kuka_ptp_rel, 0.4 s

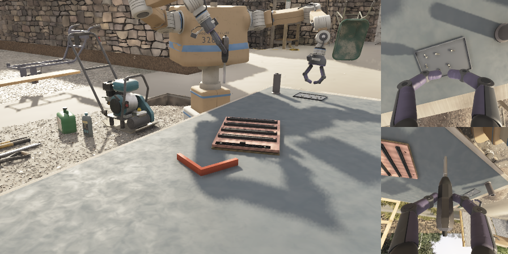R joints 112 44 -81 107 -71 16 13, 449 -154 1027, 28 50 -82, -87 50 1, 22, tips 0 -18 145, 0 21 145. L joints 110 56 -118 94 -66 15 145, 418 378 827, 6 -19 -98, -96 -28 -1, 10, tips 0 14 130, 0 -13 130. Torso joints 415. Base. Camera 1783 -871 1196, -87 36 -33, 39 92 0

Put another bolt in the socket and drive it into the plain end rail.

R: PTP_REL {A1 -0.02, A2 -0.02, A3 -0.03, A4 -0.08, A5 0.01, A6 0.00, A7 -0.07}
R: GRIP(7.1)
L: PTP_REL {A1 -4.44, A2 2.09, A3 0.54, A4 2.95, A5 3.48, A6 -4.98, A7 5.05}
L: GRIP(10.2)
